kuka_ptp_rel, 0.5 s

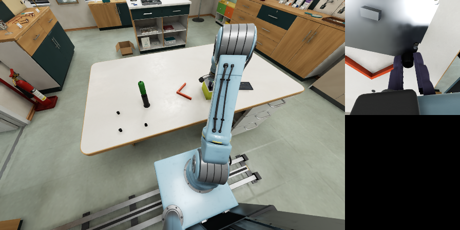R joints 24 35 -10 97 -5 56 20, 523 -271 873, 3 0 -100, -96 -29 -3, 17. Torso joints 430. Base. Camera 9 163 1407, 55 -17 -82, -30 -95 0

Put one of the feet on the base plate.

PTP_REL {A1 0.08, A2 0.61, A3 0.08, A4 -0.04, A5 0.34, A6 -0.66, A7 0.09}
GRIP(0.0)
